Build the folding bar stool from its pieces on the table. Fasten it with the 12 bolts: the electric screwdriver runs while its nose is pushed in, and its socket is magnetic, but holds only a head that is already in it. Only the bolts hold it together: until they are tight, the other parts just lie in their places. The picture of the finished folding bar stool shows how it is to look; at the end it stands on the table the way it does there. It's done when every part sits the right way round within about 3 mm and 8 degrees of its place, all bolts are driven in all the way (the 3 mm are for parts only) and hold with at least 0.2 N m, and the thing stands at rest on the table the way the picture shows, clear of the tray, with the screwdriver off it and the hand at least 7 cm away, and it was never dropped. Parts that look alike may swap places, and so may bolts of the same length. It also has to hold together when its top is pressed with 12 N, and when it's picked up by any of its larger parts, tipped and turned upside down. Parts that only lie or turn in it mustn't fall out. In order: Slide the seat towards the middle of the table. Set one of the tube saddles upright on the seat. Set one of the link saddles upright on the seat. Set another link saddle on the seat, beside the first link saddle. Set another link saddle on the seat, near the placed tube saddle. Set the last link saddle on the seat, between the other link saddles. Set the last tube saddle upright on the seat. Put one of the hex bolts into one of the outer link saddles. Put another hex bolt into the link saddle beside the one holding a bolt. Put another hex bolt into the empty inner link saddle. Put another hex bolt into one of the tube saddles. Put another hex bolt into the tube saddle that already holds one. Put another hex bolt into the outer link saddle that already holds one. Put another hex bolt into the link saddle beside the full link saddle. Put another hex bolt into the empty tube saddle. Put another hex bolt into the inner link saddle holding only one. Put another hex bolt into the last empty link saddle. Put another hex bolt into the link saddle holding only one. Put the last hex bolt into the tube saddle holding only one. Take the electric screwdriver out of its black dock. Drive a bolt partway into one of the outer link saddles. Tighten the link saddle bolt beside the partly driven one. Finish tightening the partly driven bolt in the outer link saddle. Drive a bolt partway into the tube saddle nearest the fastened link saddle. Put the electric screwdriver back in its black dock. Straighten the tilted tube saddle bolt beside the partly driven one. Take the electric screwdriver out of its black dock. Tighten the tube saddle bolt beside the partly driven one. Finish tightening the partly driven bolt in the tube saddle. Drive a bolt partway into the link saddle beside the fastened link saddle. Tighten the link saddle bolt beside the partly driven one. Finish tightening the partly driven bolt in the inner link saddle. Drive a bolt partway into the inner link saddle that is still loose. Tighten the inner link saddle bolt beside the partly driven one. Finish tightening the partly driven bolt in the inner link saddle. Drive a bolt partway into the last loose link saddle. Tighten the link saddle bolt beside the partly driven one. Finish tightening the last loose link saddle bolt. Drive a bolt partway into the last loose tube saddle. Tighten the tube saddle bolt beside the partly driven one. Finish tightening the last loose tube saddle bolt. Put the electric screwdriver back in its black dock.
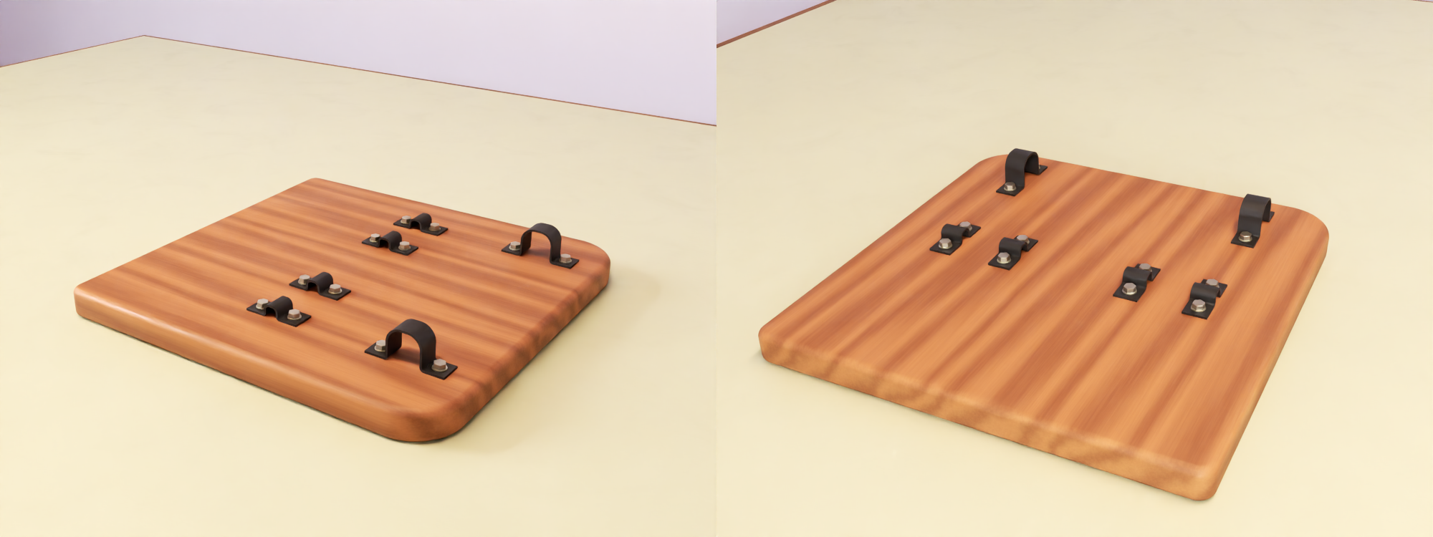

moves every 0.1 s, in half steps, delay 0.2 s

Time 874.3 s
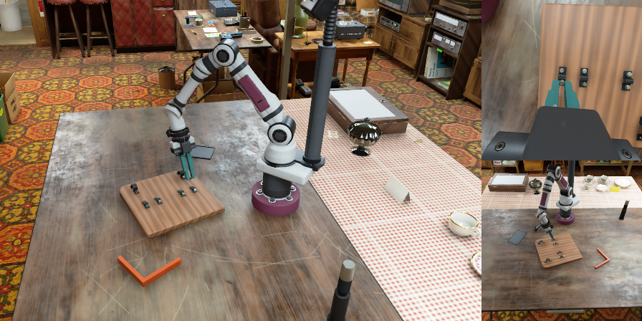C532 R459723570520595477415505448008

R500504500
R500500500500498500500
hold
hold
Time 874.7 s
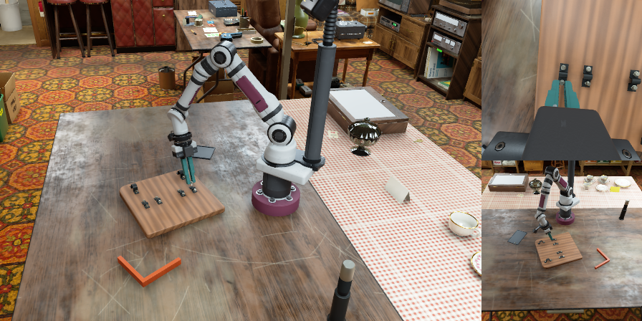C532 R459727570517596477415503447008

hold
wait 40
R500508500
R500516500
R500512500
